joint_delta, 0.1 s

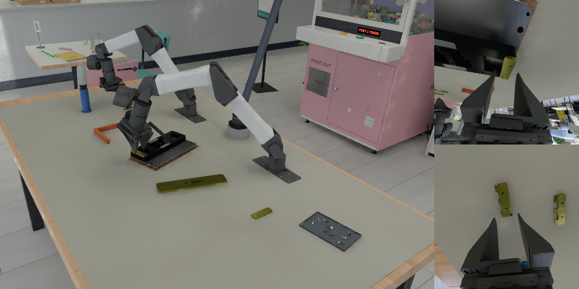R joints -50 36 77 72 96 -54, 261 -625 41, -14 0 -99, -7 100 1, 42. L joints 36 43 60 57 76 -32, 456 -8 56, 13 -38 -91, 94 34 -1, 39. Camera 965 1171 723, -52 -72 -45, -82 58 3

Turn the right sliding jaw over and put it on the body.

R500508516478500501500 L497498468525494511502
